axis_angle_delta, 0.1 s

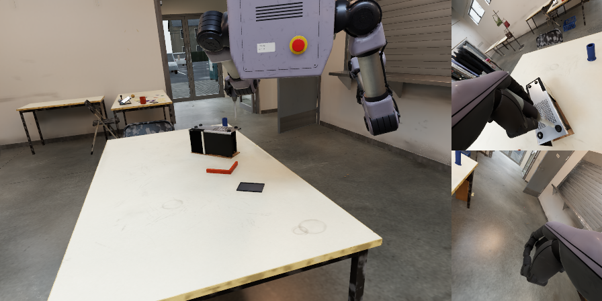R 480 -331 310, 1 0 -100, 100 0 1, 0, tips 16 41 108, 21 51 108, 5 44 69, -11 41 61, -27 38 55. L 641 308 356, -1 4 -100, -20 -98 -3, 25, tips 14 -18 124, 21 -57 126, 5 -58 125, -12 -43 56, -28 -40 50. Base. Camera -947 -61 591, 91 25 -33, 24 -97 -7

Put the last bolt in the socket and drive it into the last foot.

right position: 0.0 0.0 0.0; thumb: 0.0 0.0 0.0; index: 0.0 0.0 -0.1; middle: 0.0 0.0 -0.1; ring: 0.0 0.0 -0.1; little: 0.0 0.0 -0.1
left position: -0.2 0.4 -1.9; rotation: 0.00 0.00 1.00 0.5; gripper: 1.0; thumb: 0.5 -4.5 -1.8; index: -0.2 2.5 -1.2; middle: 0.0 1.8 -1.0; ring: 0.0 0.0 0.0; little: 0.0 0.0 0.0
